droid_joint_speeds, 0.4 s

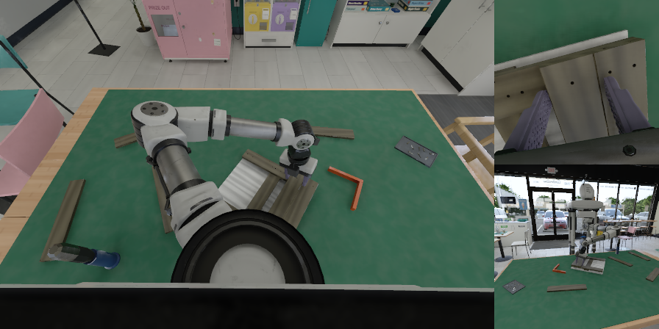R joints -40 89 106 125 95 69 -53, 571 -177 53, -9 -15 -99, -53 -83 17, 56. Torso joints 657. Base. Camera 239 1 674, 53 0 -85, 1 -100 0

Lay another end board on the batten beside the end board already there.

[-0.01, 0.00, 0.00, 0.00, 0.00, 0.00, 0.01, 0.49, 0.000, 0.000, 0.000, 0.000]
